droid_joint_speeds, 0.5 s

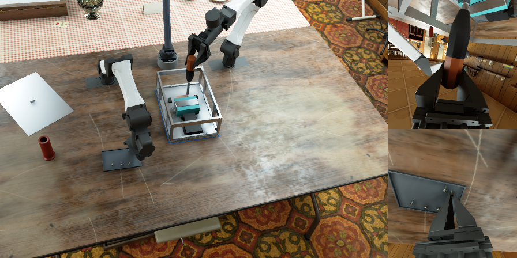R joints 6 49 58 73 91 -14, 488 -266 777, 0 -1 -100, -35 93 -1, 6. L joints 56 -36 137 8 91 1, 250 26 968, 55 -77 -33, 81 58 -1, 34. Camera 1401 -410 2071, -58 25 -78, 29 95 9

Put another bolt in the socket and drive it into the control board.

[0.00, 0.00, 0.00, 0.00, 0.00, 0.00, 0.96, 0.00, -0.01, 0.02, -0.02, 0.01, 0.01, 0.68]
